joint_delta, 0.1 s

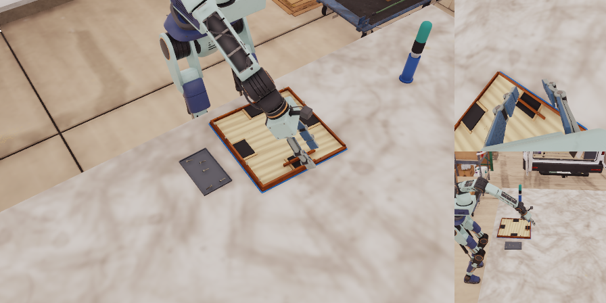R joints 51 64 46 89 -16 26 119, 660 -95 78, 42 39 -82, 68 -73 0, 63. Torso joints 355. Base. Camera 1214 -738 1099, -53 34 -78, 56 83 -1

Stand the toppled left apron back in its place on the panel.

R419498470397437668468487
